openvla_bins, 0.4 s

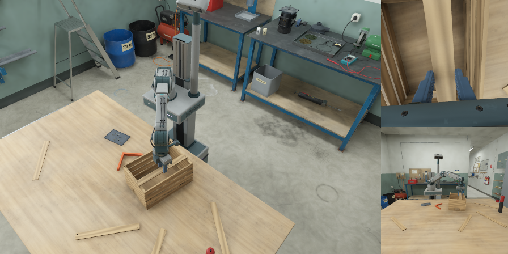R -146 215 1492, -3 73 69, 62 55 -56, 32. Base. Camera 1351, 2 -73 -68

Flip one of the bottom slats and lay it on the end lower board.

128 130 130 128 128 128 52 128 128 128
